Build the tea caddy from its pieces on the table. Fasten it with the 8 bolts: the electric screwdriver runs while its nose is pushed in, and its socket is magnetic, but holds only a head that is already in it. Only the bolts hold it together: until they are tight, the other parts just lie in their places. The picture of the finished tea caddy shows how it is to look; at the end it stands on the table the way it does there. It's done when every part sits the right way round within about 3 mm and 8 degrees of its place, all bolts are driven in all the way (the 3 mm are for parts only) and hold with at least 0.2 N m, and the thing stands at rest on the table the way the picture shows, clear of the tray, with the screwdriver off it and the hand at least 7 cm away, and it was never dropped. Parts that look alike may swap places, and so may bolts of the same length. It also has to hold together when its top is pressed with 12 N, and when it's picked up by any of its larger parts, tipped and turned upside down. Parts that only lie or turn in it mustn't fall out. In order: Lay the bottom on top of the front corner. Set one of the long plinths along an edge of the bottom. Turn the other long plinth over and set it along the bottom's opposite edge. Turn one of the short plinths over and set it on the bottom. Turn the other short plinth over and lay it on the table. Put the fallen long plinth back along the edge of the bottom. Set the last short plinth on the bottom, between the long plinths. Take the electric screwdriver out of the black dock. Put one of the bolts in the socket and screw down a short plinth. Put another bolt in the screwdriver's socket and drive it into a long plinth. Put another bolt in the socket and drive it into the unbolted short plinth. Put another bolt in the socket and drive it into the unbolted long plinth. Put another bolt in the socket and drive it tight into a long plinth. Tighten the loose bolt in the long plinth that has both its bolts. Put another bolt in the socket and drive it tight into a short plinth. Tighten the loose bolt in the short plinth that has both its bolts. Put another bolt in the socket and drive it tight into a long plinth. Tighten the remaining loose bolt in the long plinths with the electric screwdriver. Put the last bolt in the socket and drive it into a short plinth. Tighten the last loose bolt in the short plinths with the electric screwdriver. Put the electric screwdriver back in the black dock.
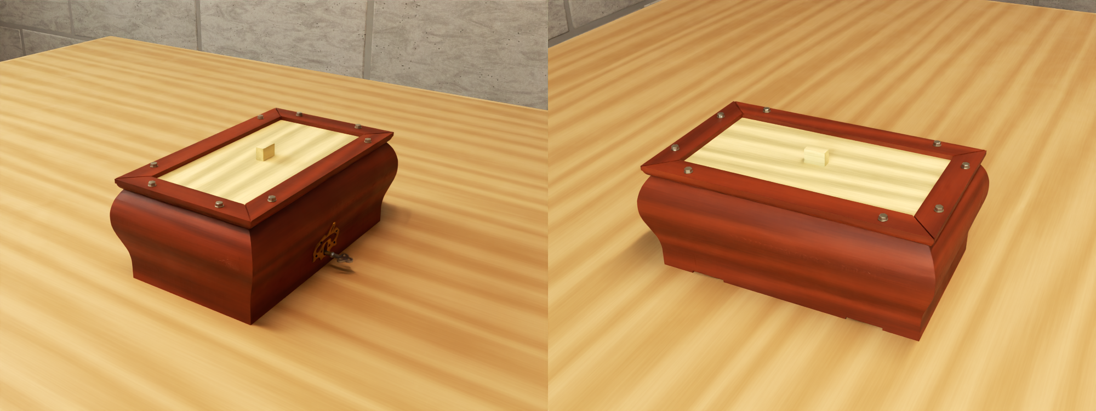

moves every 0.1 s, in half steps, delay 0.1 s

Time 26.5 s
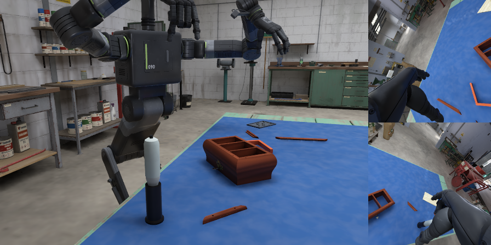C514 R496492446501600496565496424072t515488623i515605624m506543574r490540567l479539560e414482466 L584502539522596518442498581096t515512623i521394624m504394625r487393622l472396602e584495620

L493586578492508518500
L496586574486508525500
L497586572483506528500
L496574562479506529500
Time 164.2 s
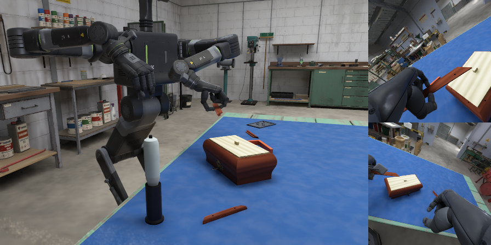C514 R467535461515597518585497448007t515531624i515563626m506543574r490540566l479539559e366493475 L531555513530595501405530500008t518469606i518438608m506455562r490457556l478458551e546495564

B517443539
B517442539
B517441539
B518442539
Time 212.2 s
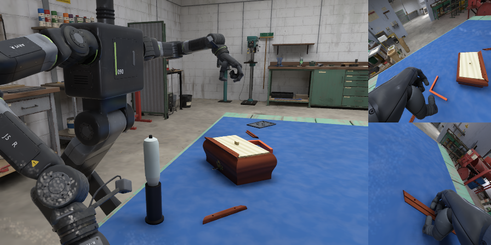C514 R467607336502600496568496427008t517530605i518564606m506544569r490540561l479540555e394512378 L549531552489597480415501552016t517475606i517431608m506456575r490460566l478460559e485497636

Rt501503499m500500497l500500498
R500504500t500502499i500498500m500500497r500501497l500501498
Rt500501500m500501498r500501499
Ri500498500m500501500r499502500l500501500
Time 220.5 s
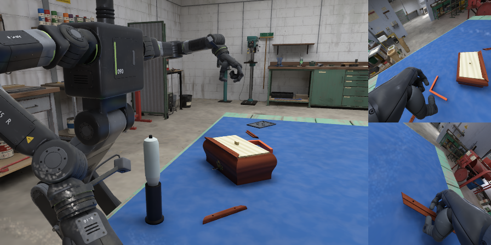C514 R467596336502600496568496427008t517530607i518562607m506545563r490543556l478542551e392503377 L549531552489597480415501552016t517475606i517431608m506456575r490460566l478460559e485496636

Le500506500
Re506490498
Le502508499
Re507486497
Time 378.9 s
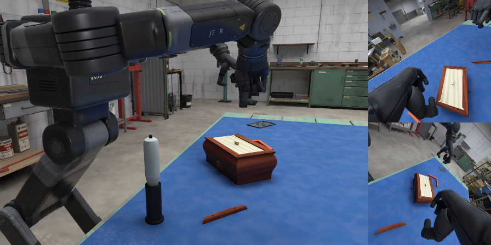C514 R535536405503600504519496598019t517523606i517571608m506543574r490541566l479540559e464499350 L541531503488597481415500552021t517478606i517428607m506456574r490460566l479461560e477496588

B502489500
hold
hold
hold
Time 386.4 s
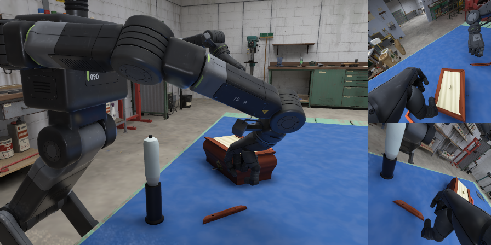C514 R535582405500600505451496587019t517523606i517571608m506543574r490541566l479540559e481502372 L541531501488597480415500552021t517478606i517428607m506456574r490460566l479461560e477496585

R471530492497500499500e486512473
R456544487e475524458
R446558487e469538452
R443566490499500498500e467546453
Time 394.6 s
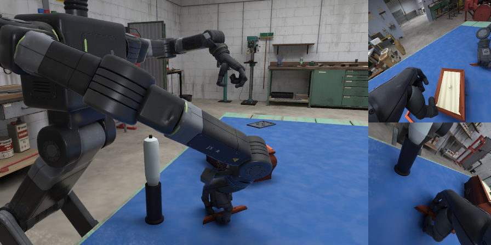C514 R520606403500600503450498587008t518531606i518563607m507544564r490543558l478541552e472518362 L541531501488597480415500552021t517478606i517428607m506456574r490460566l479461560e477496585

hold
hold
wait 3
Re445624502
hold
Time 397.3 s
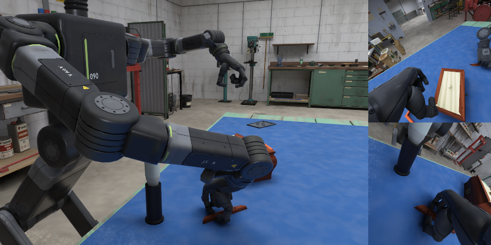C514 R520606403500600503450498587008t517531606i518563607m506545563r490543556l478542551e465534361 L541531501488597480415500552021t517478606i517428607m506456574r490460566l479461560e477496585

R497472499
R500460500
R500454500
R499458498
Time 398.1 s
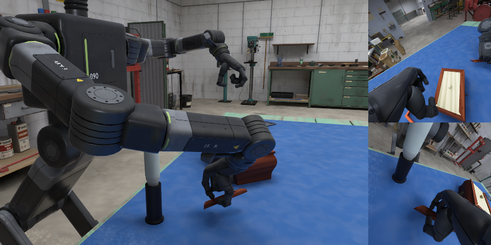C514 R521595402500600503450498587008t517531606i518564607m506545563r490543556l478542551e464529358 L541531501488597480415500552021t517478606i517428607m506456574r490460566l479461560e477496585

hold
Ri501493497
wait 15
Rt501506498
hold
hold
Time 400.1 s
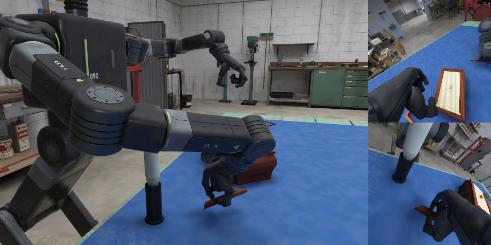C514 R521595402500600503450498587008t517531606i518563607m506545563r490543556l478542551e464529358 L541531501488597480415500552021t517478606i517428607m506456574r490460566l479461560e477496585

hold
hold
Rt500507497
hold
hold
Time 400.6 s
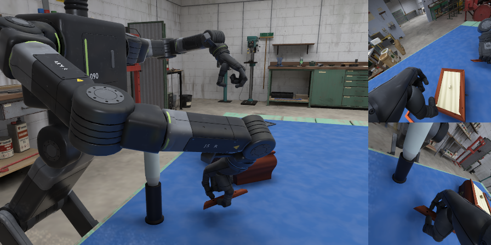C514 R521595402500600503450498587008t517531606i518563607m506545563r490543556l478542551e464529358 L541531501488597480415500552021t517478606i517428607m506456574r490460566l479461560e477496585

hold
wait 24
Ri501494498
hold
hold
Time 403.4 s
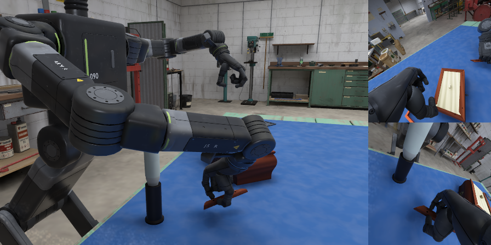C514 R521595402500600503450498587008t517531606i518563608m506545563r490543556l478542551e464529358 L541531501488597480415500552021t517478606i517428607m506456574r490460566l479461560e477496585

Ri501494497
hold
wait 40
Rt501507497
hold
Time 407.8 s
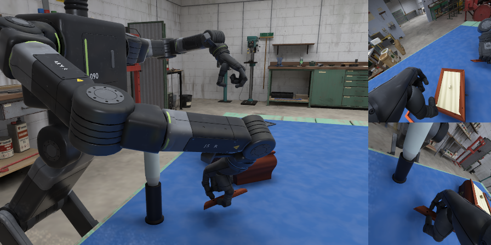C514 R521595402500600503450498587008t517531606i518563608m506545563r490543556l478542551e464529358 L541531501488597480415500552021t517478606i517428607m506456574r490460566l479461560e477496585

hold
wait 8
R497496499498502501500
R497496499497504499500
R497498499497508499500
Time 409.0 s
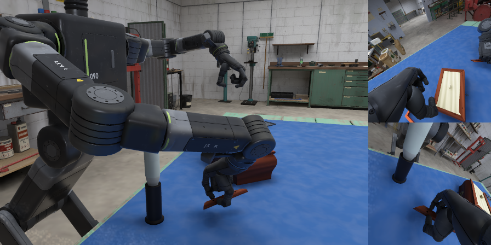C514 R520595402500600502451498587008t517531606i518563608m506545563r490543556l478542551e464529357 L541531501488597480415500552021t517478606i517428607m506456574r490460566l479461560e477496585

R496498500496514500500
R494496500494518500500
R494496500494522500500
R494496500492526501500
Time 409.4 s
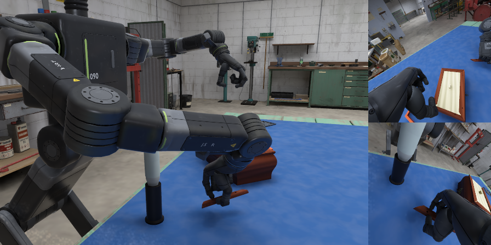C514 R520595402500600498460502592008t517531606i518563608m506545563r490543556l478542551e462529355 L541531501488597480415500552021t517478606i517428607m506456574r490460566l479461560e477496585

R494496500492530501500
R494494500490534502500
R494494500488536502500
R493492503487538505500
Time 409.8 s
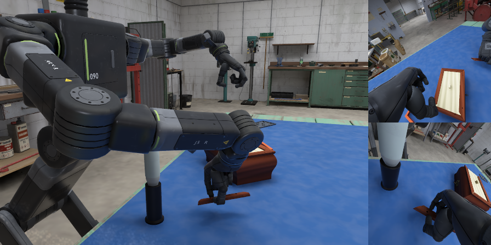C514 R519594402498600492481508598008t517531606i518563608m506545563r490543556l478542551e459528351 L541531501488597480415500552021t517478606i517428607m506456574r490460566l479461560e477496585

R493490503488540507500
R494490502488544507500
R495490504486546509500
R493488505485548512500
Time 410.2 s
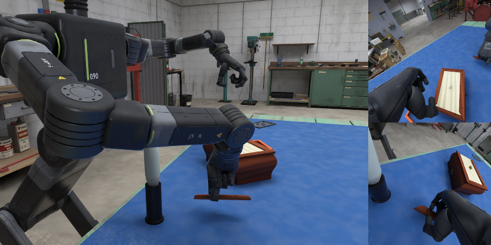C514 R517592402490598484510517598008t517531606i518563608m506545563r490543556l478542551e458527349 L541531501488597480415500552021t517478606i517428607m506456574r490460566l479461560e477496585

R496486506484550515500
R496484506485554516500
R497484508484560521500
R498482507486564525500
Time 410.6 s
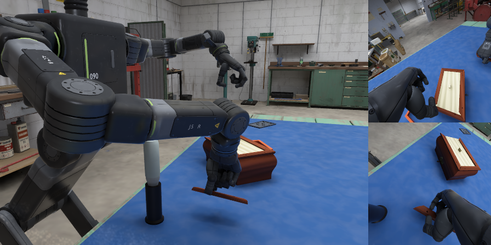C514 R515590403472594481541530586008t517531606i518563608m506545563r490543556l478542551e459525350 L541531501488597480415500552021t517478606i517428607m506456574r490460566l479461560e477496585

R501478508487568528500
R503474507491574533500
R505472507495582538500
R507468506501586540500
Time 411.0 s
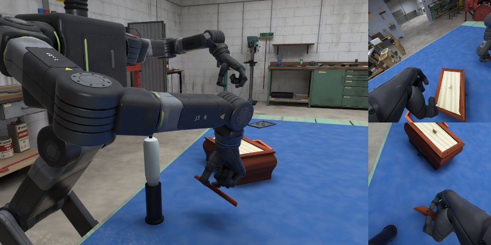C514 R513585405446584494569548555008t517531606i518563608m506545563r490543556l478542551e463523352 L541531501488597480415500552021t517478606i517428607m506456574r490460566l479461560e477496585

R508466505506588543500
R510462505514590542500
R511462502521590539500
R512460498526586533500e462524474
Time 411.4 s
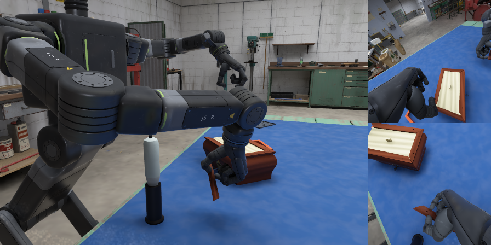C514 R514577409434564539573568513008t517531606i518563608m506545563r490543556l478542551e460524350 L541531501488597480415500552021t517478606i517428607m506456574r490460566l479461560e477496585

R513460495528582528500
R514458492530578523500
R514458491531576518500
R513458489531570514500e433524466
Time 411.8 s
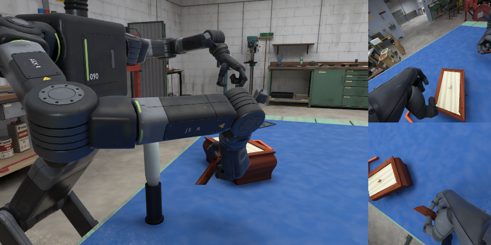C514 R517568411459541581559580489008t517531606i518563608m506545563r490543556l478542551e450529343 L541531501488597480415500552021t517478606i517428607m506456574r490460566l479461560e477496585

R512458487531566508500
R511460485527558504500
R511462483524554501500
R508466482521546498500e447512484
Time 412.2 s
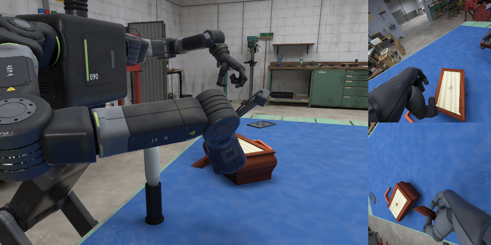C514 R522558410498522598548586482008t517531606i518563608m506545563r490543556l478542551e437532337 L541531501488597480415500552021t517478606i517428607m506456574r490460566l479461560e477496585

R504470483518540497500
R503472486516532496500
R502476489512526498500t501506497
R502482489510520498500
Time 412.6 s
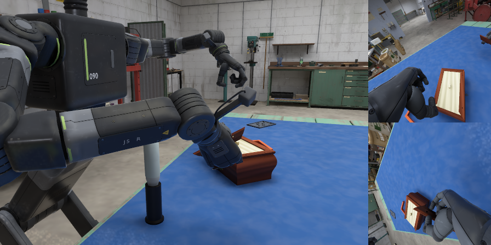C514 R524552407525510596544587480008t517531606i518563608m506545563r490543556l478542551e429533335 L541531501488597480415500552021t517478606i517428607m506456574r490460566l479461560e477496585

R501486491507516497500
R500490494506512498500
R499492496
R499496498502502499500
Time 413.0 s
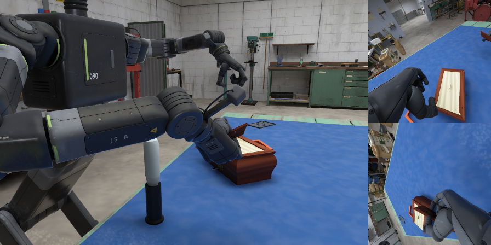C514 R525549406535505594543588480008t517531606i518563607m506545563r490543556l478542551e426532334 L541531501488597480415500552021t517478606i517428607m506456574r490460566l479461560e477496585

hold
hold
hold
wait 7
L498498494499498503500
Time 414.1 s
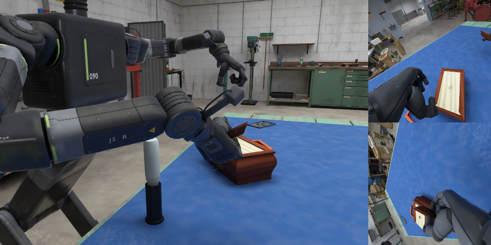C514 R525549406535504594543588480008t517531606i518563607m506545563r490543556l478542551e426533334 L541531501488597480415500552021t517478606i517428607m506456574r490460566l479461560e477496585

L494500490497494503500
L490504478493490509500
Rt500506497 L483510468490484512500
L478512455487478518500
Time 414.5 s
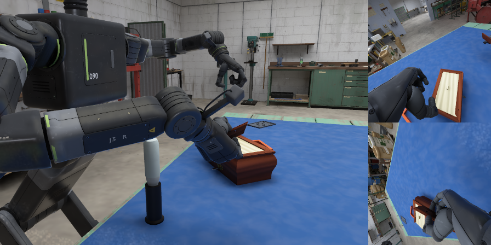C514 R525549406535504594543588480008t517531606i518563607m506545563r490543556l478542551e426533334 L539532497484595475411498546021t517478606i517428607m506456574r490460566l479461560e478496585

L476512449484474521500
L476512447484474521500
L476516447484474521500
L475518445483474522500
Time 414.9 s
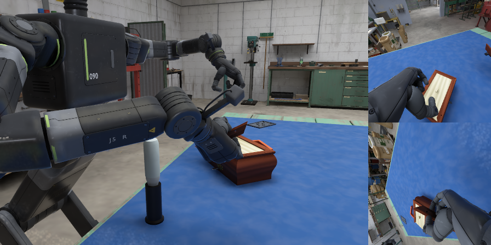C514 R525549406535504594543588480008t517531606i518563608m506545563r490543556l478542551e426533334 L535535487477589461405488530021t517478606i517428607m506456574r490460566l479461560e482499582

L476518447483474524500
L476518447484476525500
L474516450486478525500
L474516450487478527500
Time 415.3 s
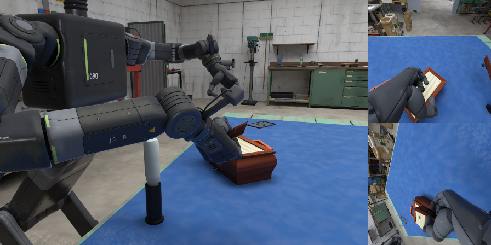C514 R525549406535504594543588480008t517531606i518563608m506545563r490543556l478542551e426533334 L530538476470579447405475516021t517478606i517428607m506456574r490460566l479461560e488502579

L476516449487478527500
L476516447485478527500
L472516449485478527500
L472518449485480527500
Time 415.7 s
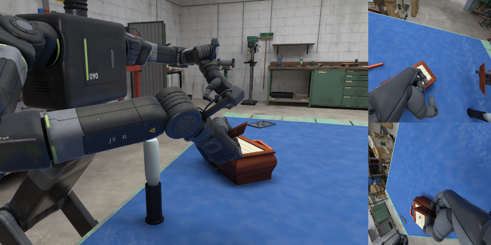C514 R525549406535504594543588480008t517531606i518563607m506545563r490543556l478542551e426533334 L526542466465567434410458505021t517478606i517428607m506456574r490460566l479461560e494507575

L473518446485482529500
L472520444484484530500e529526470
L472522444484484530500
L472520444484486530500
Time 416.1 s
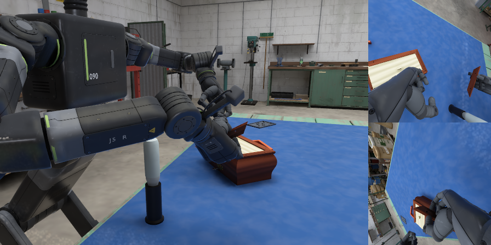C514 R525549406535504594543588480008t517531606i518563607m506545563r490543556l478542551e426533334 L521546455462551423420440500021t517478606i517428607m506456574r490460566l479461560e500513569

L470518443484486530500
L469520441483486528500
L466522438481488529500
L463524433479490529500
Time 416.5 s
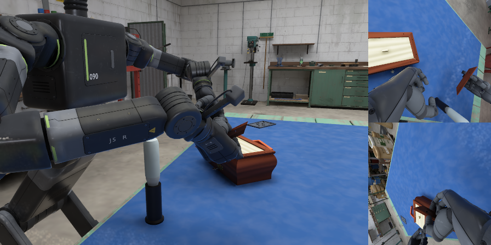C514 R525549406535504594543588480008t517531606i518563608m506545563r490543556l478542551e426533334 L515551443460533414434425502021t517478606i517428607m506456574r490460566l479461560e504522561

L462524429477492528500
L466522429476492526500
L469522435477492524500e500556455
L477516451482494520500
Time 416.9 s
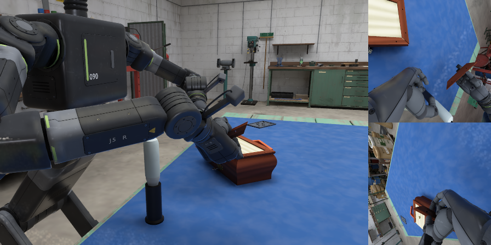C514 R525549406535504594543588480008t517531606i518563608m506545563r490543556l478542551e426533334 L508556428461510409449415512021t517478606i517428607m506456574r490460566l479461560e505535552

L483510468488496513500
L492504484494498507500
hold
hold
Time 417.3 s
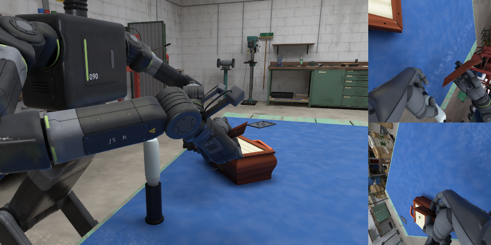C514 R525549406535504594543588480008t517531606i518563608m506545563r490543556l478542551e426533334 L506557424462503408455412516021t517478606i517428607m506456574r490460566l479461560e504539548

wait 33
Ri501493496
hold
hold
hold
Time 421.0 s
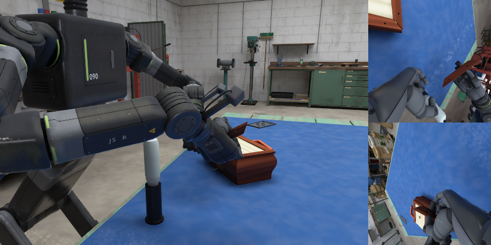C514 R525549406535504594543588480008t517531606i518563607m506545563r490543556l478542551e426533334 L506557424462503408455412516021t517478606i517428607m506456574r490460566l479461560e504539548

hold
hold
Ri501494497
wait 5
L504496499500498500500
L513492495500496500500
L525488486500494500500
L535484474500490500500
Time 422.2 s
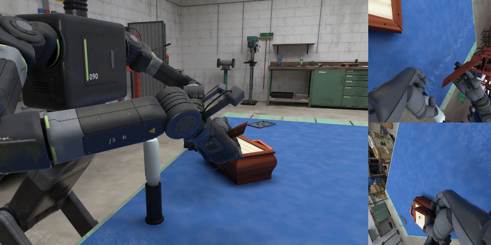C514 R525549406535504594543588480008t517531606i518563607m506545563r490543556l478542551e426533334 L508557423464503407455412515021t517478606i517428607m506456574r490460566l479461560e505539547

L545484466499488498500
L553482465499486498500
L553482465499486498500
L547482461500486500500
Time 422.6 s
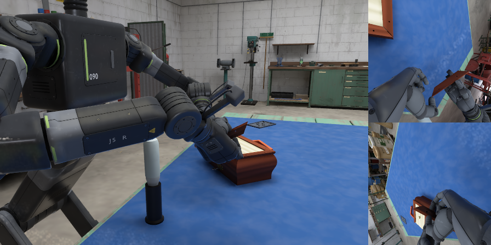C514 R525549406535504594543588480008t517531606i518563607m506545563r490543556l478542551e426533334 L518553417472503404453413512021t517478606i517428607m506456574r490460566l479461560e508541539

L536486459500488500500
L518490463e514504458
L503494469
L495498476e499514470
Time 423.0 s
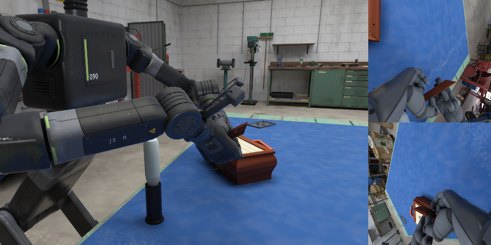C514 R525549405535504594543588480008t517531606i518563607m506545563r490543556l478542551e426533334 L524551409478503403452413509021t517478606i517428607m506456574r490460566l479461560e510543531

L494498483
L494498490e489520483
hold
hold
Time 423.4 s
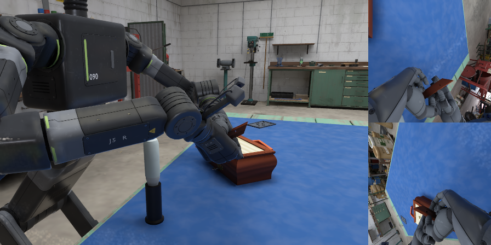C514 R525549405535504594543588480008t517531606i518563607m506545563r490543556l478542551e426533334 L524551405478502403452413509021t517478606i517428607m506456574r490460566l479461560e509546527

hold
Lt500497500i500502500
Lt500495500i500505500
L498498501
Li501505500
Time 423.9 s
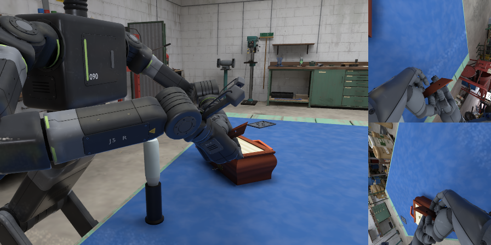C514 R525549405535504594543588480008t517531606i518563607m506545563r490543556l478542551e426533334 L524551405478503403452413509015t517474606i517432607m506456574r490460566l479461560e509546527

Lt501498500i501505500
hold
Lt500498500i500504500
Lt500497500i499500500
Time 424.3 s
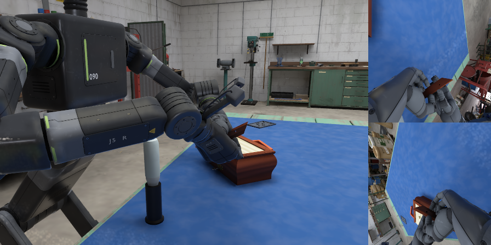C514 R525549405535504594543588480008t517531606i518563607m506545563r490543556l478542551e426533334 L524551405478503403452413509010t518472606i518437608m506456574r490460566l479461560e509546527

Lt500497500i500499500
Lt500496500
Lt500500499i500501500
Lt500499499i500504499m500500498r500500498l500500498
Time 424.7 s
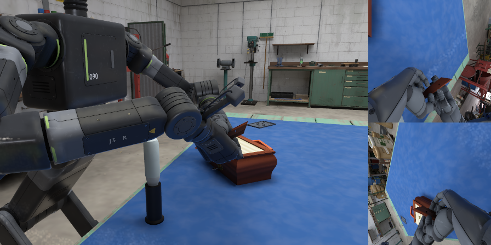C514 R525549405535504594543588480008t517531606i518563607m506545563r490543556l478542551e426533334 L523551405478503403452413509008t517469607i518436608m506456574r490460566l479461560e509546527

Lt501498498i501505498m500500497r500500497l501500497
Lt501496498i501505498m500500497r500500497
Lm500500497r500500497l501499497
Lm500500497r500500497
Lm500500497r500500497l500500498
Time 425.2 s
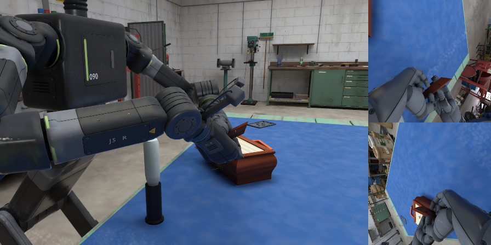C514 R525549405535504594543588480008t517531606i518563607m506545563r490543556l478542551e426533334 L524551405478503403452413509008t518469606i518437608m507456570r490460562l479461556e509546527

Lt500496499m500500497r500500497l500500498
Lm500500497l500500498
Lm500500497r500499497l500499498
Lm500500497
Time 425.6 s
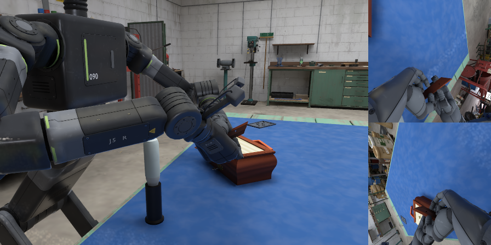C514 R525549405535504594543588480008t517531606i518563607m506545563r490543556l478542551e426533334 L524551405478503403452413509008t518469606i518437608m507456566r490460559l479460553e509546527

Lm500499498l500499499
Lr500499499l500499499
hold
Lr499499499
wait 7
Li501505498
hold
hold
